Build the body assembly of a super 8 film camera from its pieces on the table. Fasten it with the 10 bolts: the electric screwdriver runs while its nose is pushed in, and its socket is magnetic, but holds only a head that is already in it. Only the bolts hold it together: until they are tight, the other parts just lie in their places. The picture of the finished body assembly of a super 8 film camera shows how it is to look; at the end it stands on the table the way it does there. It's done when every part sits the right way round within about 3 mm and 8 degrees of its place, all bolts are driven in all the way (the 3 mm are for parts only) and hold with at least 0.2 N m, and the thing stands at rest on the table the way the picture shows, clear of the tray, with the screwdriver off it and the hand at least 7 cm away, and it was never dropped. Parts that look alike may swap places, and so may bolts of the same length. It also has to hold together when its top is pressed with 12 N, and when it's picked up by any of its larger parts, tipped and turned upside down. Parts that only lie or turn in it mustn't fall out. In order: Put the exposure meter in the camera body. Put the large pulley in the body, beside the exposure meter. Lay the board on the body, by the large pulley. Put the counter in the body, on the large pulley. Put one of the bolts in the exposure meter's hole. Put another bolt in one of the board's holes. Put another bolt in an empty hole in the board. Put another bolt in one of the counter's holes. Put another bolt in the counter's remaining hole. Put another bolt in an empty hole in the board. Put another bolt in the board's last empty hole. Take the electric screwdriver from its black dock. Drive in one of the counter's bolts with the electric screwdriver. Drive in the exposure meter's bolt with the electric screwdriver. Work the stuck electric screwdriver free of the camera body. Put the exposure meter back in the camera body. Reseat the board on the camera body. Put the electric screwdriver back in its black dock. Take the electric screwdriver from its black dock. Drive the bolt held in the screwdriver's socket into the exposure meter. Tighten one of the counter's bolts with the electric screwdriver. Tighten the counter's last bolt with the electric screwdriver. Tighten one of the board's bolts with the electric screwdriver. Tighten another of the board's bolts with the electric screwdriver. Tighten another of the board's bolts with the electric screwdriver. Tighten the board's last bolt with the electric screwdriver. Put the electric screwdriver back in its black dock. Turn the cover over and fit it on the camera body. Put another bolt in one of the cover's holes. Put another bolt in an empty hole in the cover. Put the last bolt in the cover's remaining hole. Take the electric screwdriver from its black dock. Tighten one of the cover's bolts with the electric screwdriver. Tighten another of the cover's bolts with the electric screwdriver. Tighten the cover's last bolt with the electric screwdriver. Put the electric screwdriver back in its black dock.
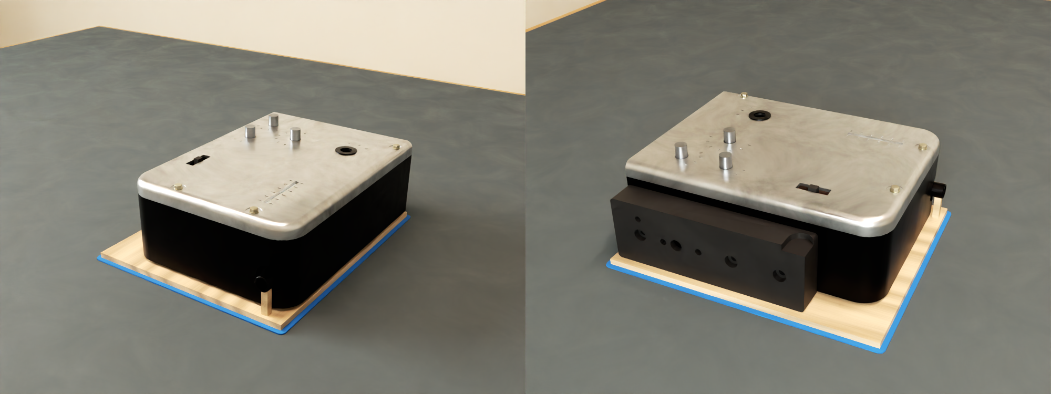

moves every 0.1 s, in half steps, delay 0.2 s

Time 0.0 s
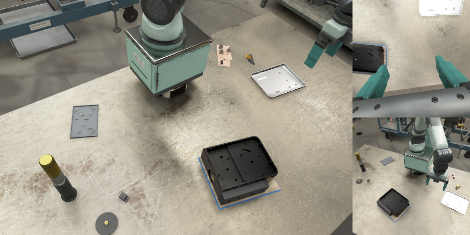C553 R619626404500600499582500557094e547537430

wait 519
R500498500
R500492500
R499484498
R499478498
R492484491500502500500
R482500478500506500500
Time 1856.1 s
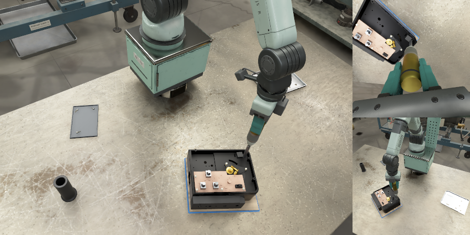C553 R570649356511599495557498582033e531536410

R501500494505500504500
R505500492507500507500
R506500491507500507500
R504500491506500506500
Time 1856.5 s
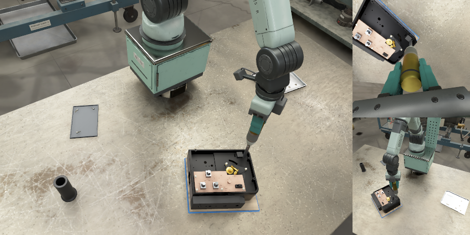C553 R570649356511599495556498583033e531536410

R503500493506500506500e517512494
R498500497503500501500
R492500503499500498500
R489500505498500497500
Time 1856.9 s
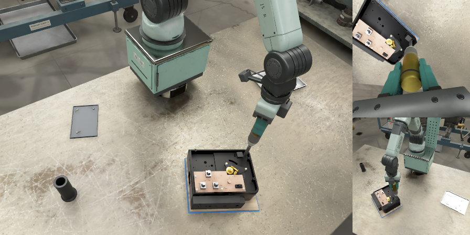C553 R571649355508600498557497582033e533538409

R487500506497500495500
R488500503500500496500
R491500501501500497500
R496500498502502499500
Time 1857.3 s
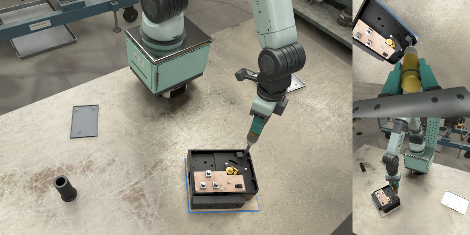C553 R570649356511599495556498583033e531536410

R501500494505502504500
R505500490506500506500
R505500490507500507500
R505500492506500506500
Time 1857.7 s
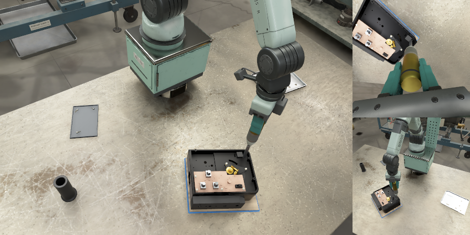C553 R570649356511599495557498582033e532536410

R503500493505500504500
R498500497
R492500503499500498500
R490500504498500497500
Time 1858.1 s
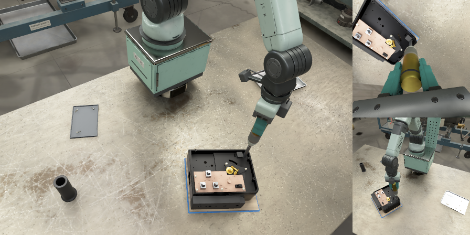C553 R571649355508600497557498582033e534538409

R493500500
hold
hold
hold
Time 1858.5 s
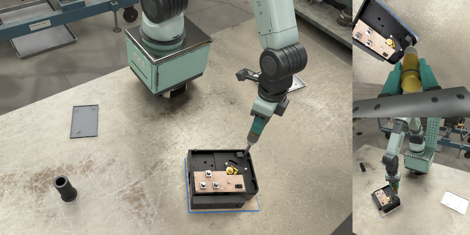C553 R570649355510599496557498582033e532537410

hold
hold
hold
hold
